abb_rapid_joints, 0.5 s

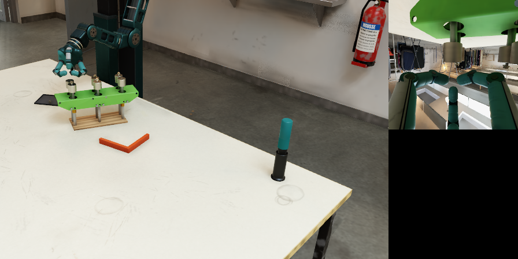R joints 82 18 97 1 -56 -80, 258 -568 977, 74 -61 -28, 66 59 46, 18, tips 0 -18 136, 14 8 136, -15 9 136. Torso joints 675. Base. Camera 1596 -1465 1572, -56 69 -46, 76 65 5
MoveAbsJ [82.1,17.6,97.3,1.5,-55.5,-79.6], vmax, fine, tool0;
g_MoveTo 18.4;
Set_thumb [0.0,-18.4,135.6];
Set_index [14.5,8.4,135.8];
Set_middle [-15.0,8.7,135.6];
Set_torso [674.9];
Set_base [0.0,0.0,0.0];

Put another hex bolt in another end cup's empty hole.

MoveAbsJ [88.5,24.7,94.8,-6.8,-79.0,-104.3], vmax, fine, tool0;
g_MoveTo 20.1;
Set_thumb [0.0,-18.6,136.6];
Set_index [15.9,9.2,137.2];
Set_middle [-15.9,9.2,136.9];
